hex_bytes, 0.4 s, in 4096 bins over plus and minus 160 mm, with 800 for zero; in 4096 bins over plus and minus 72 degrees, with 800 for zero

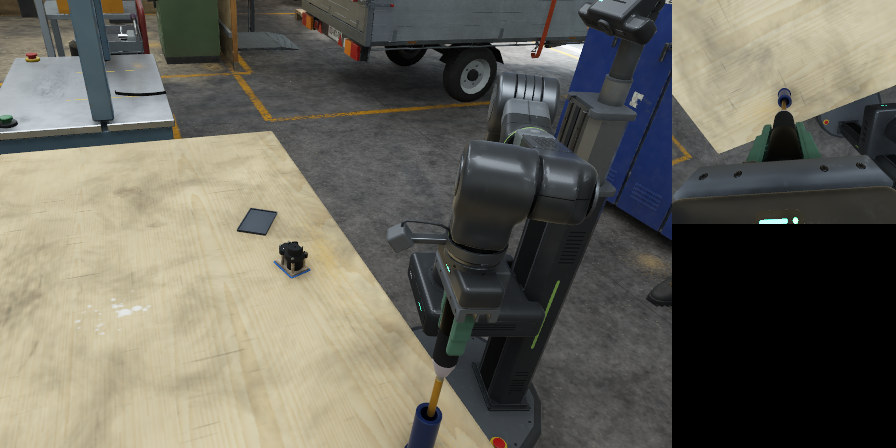R 178 454 460, 0 100 1, -6 0 100, 33. Base. Camera 1488, 3 54 84, 100 -6 0

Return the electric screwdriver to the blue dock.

8127FFAA6800800800FFF800800800
